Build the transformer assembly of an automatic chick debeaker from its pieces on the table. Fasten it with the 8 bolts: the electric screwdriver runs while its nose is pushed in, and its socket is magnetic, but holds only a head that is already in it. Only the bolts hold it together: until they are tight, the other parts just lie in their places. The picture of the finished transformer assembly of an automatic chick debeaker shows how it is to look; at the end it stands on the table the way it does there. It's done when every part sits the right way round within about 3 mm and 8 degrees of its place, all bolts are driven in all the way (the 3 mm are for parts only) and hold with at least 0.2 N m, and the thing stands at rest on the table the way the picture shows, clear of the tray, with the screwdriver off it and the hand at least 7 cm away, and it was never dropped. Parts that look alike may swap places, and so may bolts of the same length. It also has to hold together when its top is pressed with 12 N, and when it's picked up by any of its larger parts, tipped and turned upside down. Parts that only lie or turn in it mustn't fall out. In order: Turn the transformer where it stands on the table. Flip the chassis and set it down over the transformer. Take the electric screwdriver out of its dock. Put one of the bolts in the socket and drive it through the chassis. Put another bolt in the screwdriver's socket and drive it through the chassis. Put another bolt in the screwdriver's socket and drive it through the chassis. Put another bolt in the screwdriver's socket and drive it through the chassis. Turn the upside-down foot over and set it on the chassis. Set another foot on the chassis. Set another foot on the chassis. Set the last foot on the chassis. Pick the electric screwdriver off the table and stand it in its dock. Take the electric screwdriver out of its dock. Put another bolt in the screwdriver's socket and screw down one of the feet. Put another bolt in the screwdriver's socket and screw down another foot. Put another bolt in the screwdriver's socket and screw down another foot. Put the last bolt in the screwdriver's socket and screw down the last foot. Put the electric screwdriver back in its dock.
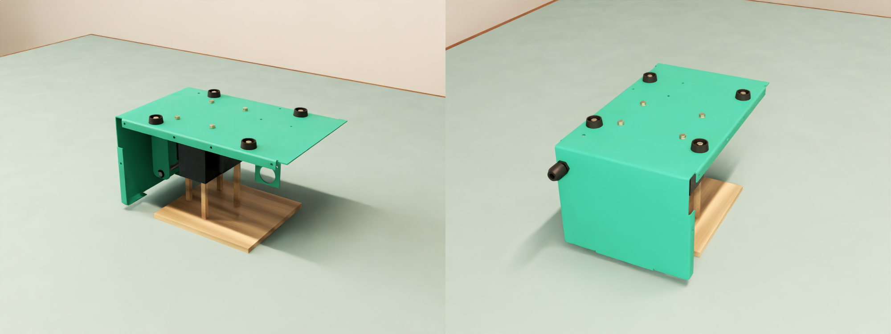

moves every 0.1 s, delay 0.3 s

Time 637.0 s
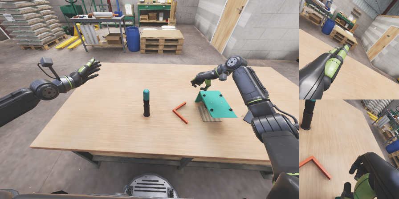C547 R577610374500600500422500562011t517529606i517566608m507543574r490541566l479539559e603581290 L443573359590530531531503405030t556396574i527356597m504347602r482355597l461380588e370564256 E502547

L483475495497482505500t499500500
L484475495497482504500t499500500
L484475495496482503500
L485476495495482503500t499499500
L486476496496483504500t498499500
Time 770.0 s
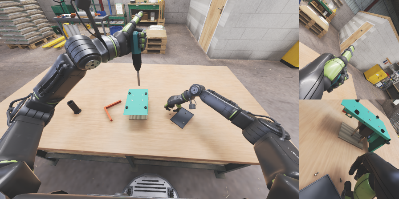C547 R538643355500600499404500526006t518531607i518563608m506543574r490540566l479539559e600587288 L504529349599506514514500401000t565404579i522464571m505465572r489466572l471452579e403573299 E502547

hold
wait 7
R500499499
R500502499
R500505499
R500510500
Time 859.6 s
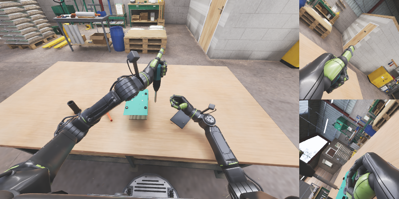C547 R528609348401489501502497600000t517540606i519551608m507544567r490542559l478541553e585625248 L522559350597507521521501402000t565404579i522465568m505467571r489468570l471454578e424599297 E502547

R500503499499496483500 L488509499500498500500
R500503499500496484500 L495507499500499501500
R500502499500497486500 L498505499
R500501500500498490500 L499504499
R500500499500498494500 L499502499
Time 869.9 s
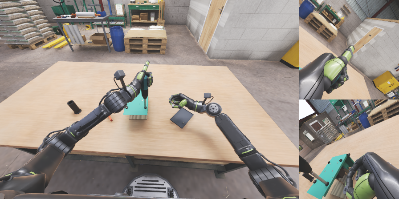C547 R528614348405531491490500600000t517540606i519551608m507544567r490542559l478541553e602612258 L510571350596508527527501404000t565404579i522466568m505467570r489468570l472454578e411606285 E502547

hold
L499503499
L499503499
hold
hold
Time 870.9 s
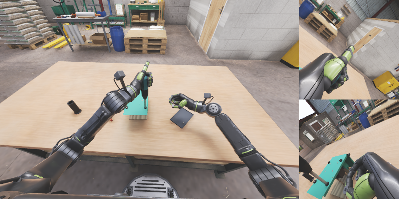C547 R528614348405531491490500600000t517540606i519551608m507544567r490542559l478541553e602613258 L510572350596508527527501404000t565404579i522466568m505467570r489468570l472454578e419614280 E502547

hold
L499503499
L499503499
Li500497493
hold
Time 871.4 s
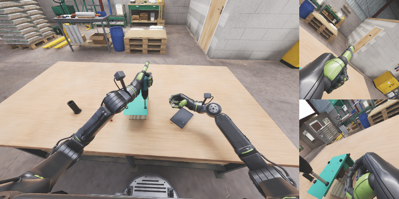C547 R528614348405531491490500600000t517540606i519551608m507544567r490542559l478541553e602613258 L510572350596508527527501404000t565404579i522466568m505467570r489468570l472454578e419614280 E502547

hold
Le540529477
hold
hold
hold
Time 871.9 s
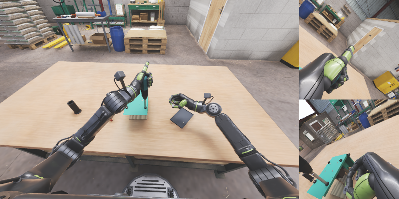C547 R528614348405531491490500600000t517540606i519551608m507544567r490542559l478541553e602613258 L510572350596508528528502404000t565404579i522466568m506467570r489468570l472454578e419614280 E502547

hold
hold
hold
hold
hold
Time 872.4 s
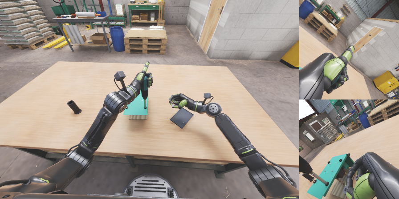C547 R528614348405531491490500600000t517540606i519551608m507544567r490542559l478541553e602613258 L510572350596508527527502404000t565404579i522466568m506467570r489469570l472454578e429620275 E502547

hold
hold
hold
hold
hold
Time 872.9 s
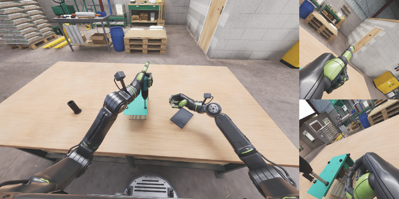C547 R528614348405531491490500600000t517540606i519551608m507544567r490542559l478541553e602613258 L510572350596508527527502404000t565404579i522466568m505467570r489469570l472454578e429620275 E502547

hold
hold
hold
hold
hold
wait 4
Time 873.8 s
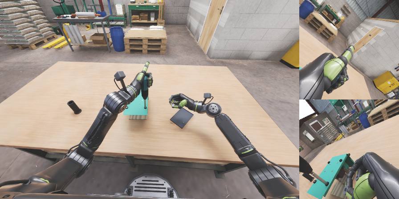C547 R528614348405531491490500600000t517540606i519551608m507544567r490542559l478541553e602613258 L510572350596508527527502404000t565404579i522466568m505467570r489469570l472454578e429620275 E502547

hold
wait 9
R500499499500501499500
R501500498500502497500 L499502499
R503501496500503494500e512492497 L499500499
R506502495500505492500 L499499499
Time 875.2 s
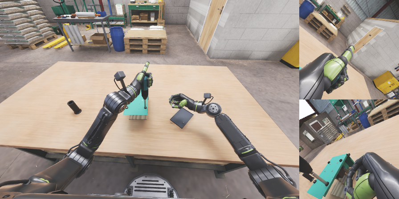C547 R528614348405531491490500600000t517540606i519551608m507544567r490542559l478541553e602613258 L510572350596508527527502404000t565404579i522466568m505467570r489469570l472454578e429620275 E502547

R508504494500508489500 L499496499
R510505493500509486500 L499492499
R510505493500510485500 L499489499
R511505493499510485500 L499482499
R511505492499510485500 L499482498
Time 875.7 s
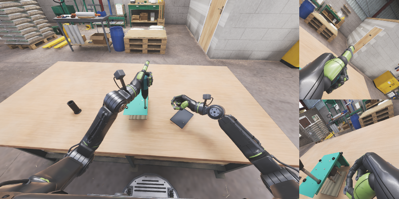C547 R532616346411545500501501600000t517540606i519551608m507544567r490542559l478541553e608608255 L510571350596508527527501404000t565404579i522466568m505467570r489469570l471454578e429620276 E502547

R511506493498510485500 L499483498e500492511
R510507493497511485500 L499486498
R510507494497511485500 L499490499
R511509493496510485500 L499494499
R511510493495510486500
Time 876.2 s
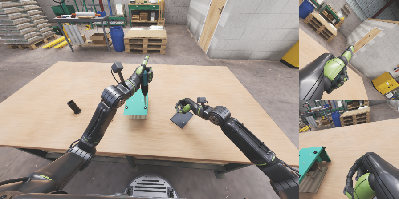C547 R539621343428568514520501598000t517540606i519551608m507544567r490542559l478541553e612606251 L510564350596507527527501404000t565404579i522466568m505467570r489469570l471454578e431618280 E502547

R510510493495510486500
R509511494494510485500
R509512494494510485500
R509511494493510486500
R510512494492510487500
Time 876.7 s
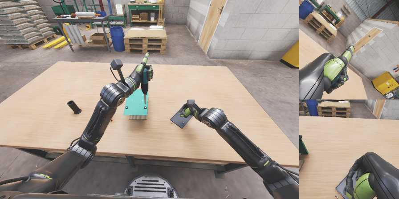C547 R546628340453586519539501592000t517540606i519551608m507544567r490542559l478541553e609609252 L510562350596507527527501404000t565404579i522466568m505467570r489469570l471454578e431617281 E502547

R510513494492510487500
R510514494492510487500
R510514494491510487500
R509514495491510488500
R508512495493509490500
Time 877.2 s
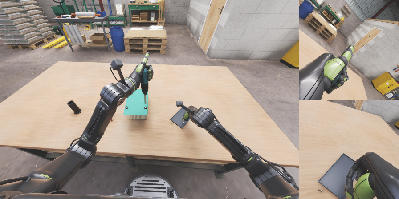C547 R553635337479597513556501583000t517540606i519551608m507544567r490542559l478541553e603612258 L510562350596507527527501404000t565404579i522466568m505467570r489469570l471454578e431617281 E502547

R506509496494507492500
R504506497496504495500
R502503498498502497500
hold
hold
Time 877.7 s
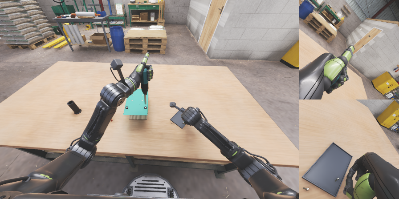C547 R558642334499600501569500573000t517540606i519551608m507544567r490542559l478541553e597614264 L510562350596507527527501404000t565404579i522466568m505467570r489469570l471454578e431617281 E502547

R500499499 L499498499
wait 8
R499502500
R499506501e501499502
R499511502
R499515503500500500500
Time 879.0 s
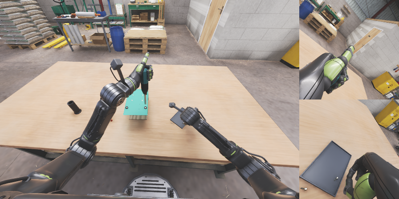C547 R559643334500600500569500572000t517540606i519551608m507544567r490542559l478541553e596614264 L510562350596507527527501404000t565404579i522466568m505467570r489469570l471454578e431617281 E502547

R499515502
R499510501
R499506500
R499505499
R499503499500499500500
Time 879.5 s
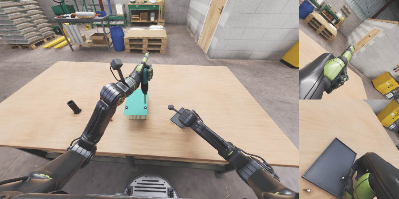C547 R559650335500600500569500572000t517540606i519551608m507544567r490542559l478541553e595614264 L510562350596507527527501404000t565404579i522466568m505467570r489469570l471454578e431617281 E502547

R499501500500498500500
R499499501500495500500
R499499503500490500500
R498499504500487500500
R497499504500486500500
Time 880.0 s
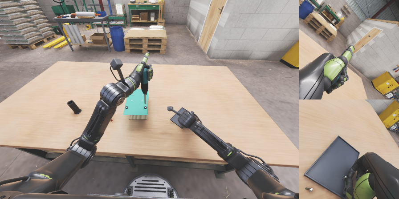C547 R558653336500600500568500574000t517540606i519551608m507544567r490542559l478541553e595615263 L510562350596507527527501404000t565404579i522466568m505467570r489469570l471454578e431617281 E502547

R496498503501485500500
R495498502500485500500
R495499501500485500500
R494499501500484501500
R495499501500487500500
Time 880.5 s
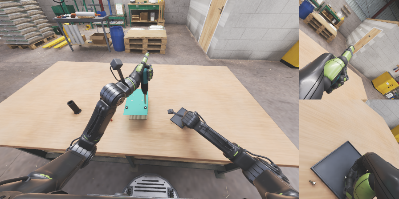C547 R557653338501600500547500588000t517540606i519551608m507544567r490542559l478541553e599612262 L510562350596507527527501404000t565404579i522466568m505467570r489469570l471454578e431617281 E502547

R496498500501491500500e507493501
R498498499501495500500
hold
hold
hold
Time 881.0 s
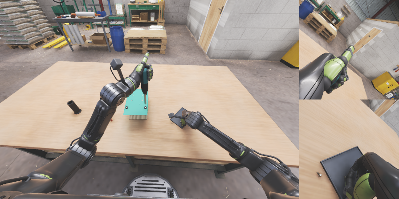C547 R555653339501600500525500597000t517540606i519551608m507544567r490542559l478541553e604609262 L510562350596507527527501404000t565404579i522466568m505467570r489469570l471454578e431617281 E502547

hold
hold
R499499499500499500500
hold
R500499500500500500500
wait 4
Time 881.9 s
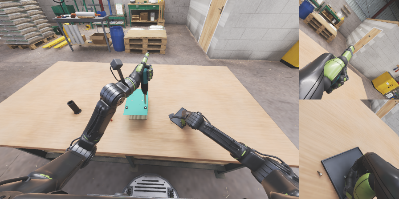C547 R555653339501600500524500597000t517540606i519551608m507544567r490542559l478541553e605608262 L510562350596507527527501404000t565404579i522466568m505467570r489469570l471454578e431617281 E502547

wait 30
R499498499
R499497499
R499494499t500501499m500500501r500500501l501500501
R500491499500502501500t500498500i500503499m500500502r500499503l500500502
R500488498500505502500t500494501i499509500m499501504r500499505l500500503
R500487498501507503500t500494501i499510501m499501504r500500504l500500503
R499489498502511504500i499507501m500500502r500501503
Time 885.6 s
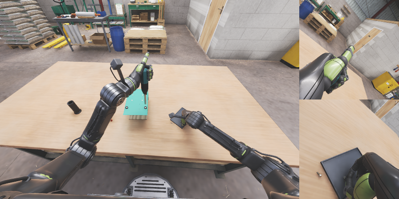C547 R554651339500600500525500597000t517539606i519551608m507544567r490541560l479541554e605608262 L510562350596507527527501404000t565404579i522466568m505467570r489469570l471454578e431617281 E502547

R499492497502514505500t500498500m500500502r500500502l500500502
R499494497503516505500
R499495497504517505500m500500502l500499501
R498496496504517506500l501499501
R499496496504518506500m500499501
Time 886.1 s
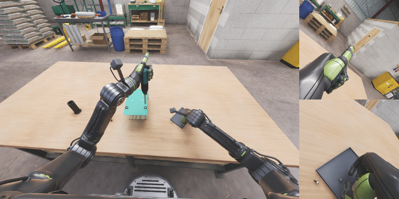C547 R554646338493600503543500590004t517533606i518561608m506544572r490541565l478540558e603610262 L510562350596507527527501404000t565404579i522466568m505467570r489469570l471454578e431617281 E502547

R499497496504517505500m500499501r500500501
R499497497504517504500e489508499
R498497497505517504500
R498497496505517504500
R499497496505516504500
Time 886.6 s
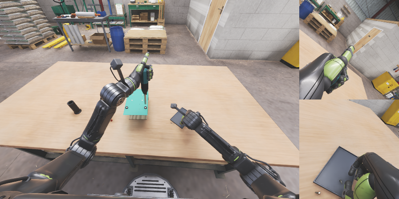C547 R554645337485598515570500571004t517533606i518561608m506544574r490541566l479540559e597615260 L510562350596507527527501404000t565404579i522466568m505467570r489469570l471454578e431617281 E502547

R499497497505515503500
R498498498504512502500
R499498498503508501500
hold
R500499499500501500500
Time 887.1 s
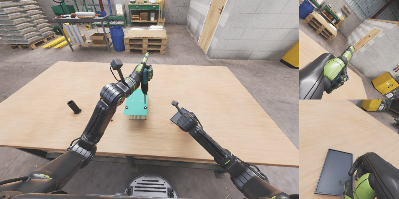C547 R553644336485595528588500547004t517533606i518561608m506543574r490541566l479539559e590620258 L510562350596507527527501404000t565404579i522466568m505467570r489469570l471454578e431617281 E502547

hold
hold
hold
hold
hold
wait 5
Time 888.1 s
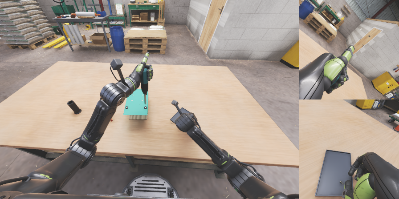C547 R553643336486594530590500543004t517533606i518561608m506543574r490541566l479539559e588621258 L510562350596507527527501404000t565404579i522466568m505467570r489469570l471454578e431617281 E502547

hold
R499500499
R499502500
R499506501
R499509501e501500499
R498511501
R498512501
R498511501
R499508500
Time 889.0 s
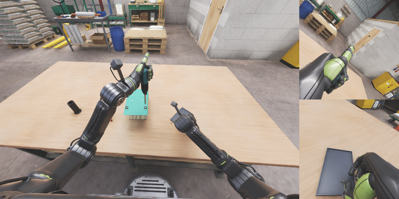C547 R553647337486594530590500543004t517533606i518561608m506543574r490541566l479539559e588621258 L510562350596507527527501404000t565404579i522466568m505467570r489469570l471454578e431617281 E502547

R500505499
R500503499
hold
hold
hold
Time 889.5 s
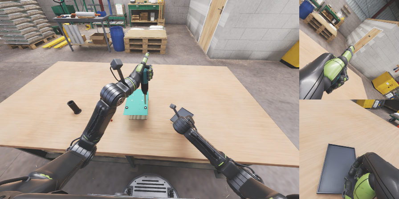C547 R552652338486594530590500543004t517533606i518561608m506543574r490541566l479539559e587622257 L510562350596507527527501404000t565404579i522466568m505467570r489469570l471454578e431617281 E502547

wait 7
R500500499
R500502499
R500503499
R499503499
R499503499
Rt500501500i500499500
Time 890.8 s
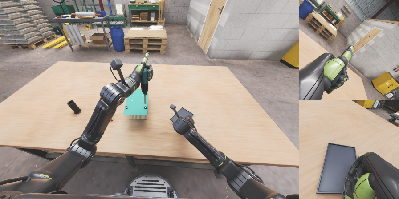C547 R552653338486594530590500543004t517533606i518561608m506543574r490541566l479539559e587622256 L510562350596507527527501404000t565404579i522466568m505467570r489469570l471454578e431617281 E502547

R500502499500500500500t500504500i500495500
hold
R499501499i501495500
Ri501496500
Rt500501500i501496500
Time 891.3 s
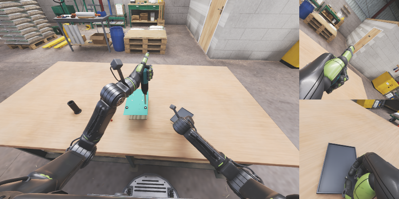C547 R553653338486594531590500543001t518535606i518558608m506543574r490541566l479539559e587622256 L510562350596507527527501404000t565404579i522466568m505467570r489469570l471454578e431617282 E502547

Rt500502500i500496500
Rt500502501
Rt500503501
Rt500499500
Rt500501499i501497499m500500499r500500499l500500499
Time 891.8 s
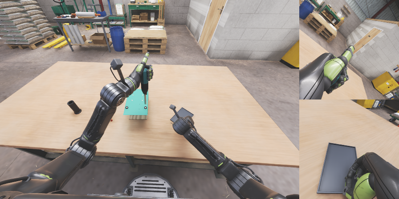C547 R552653338486594531590500543000t518538606i519552607m506543574r490541566l479539559e587622256 L510562350596507527527501404000t565404579i522466568m505467570r489469570l471454578e431617282 E502547

Rt500502498i501496497m500500497r500500497l500500497
Ri501497498
Rt500504498i500496498m500500497r500500497
Rm500500497r500500497l500500498
Rt500504499m500500497l500500498
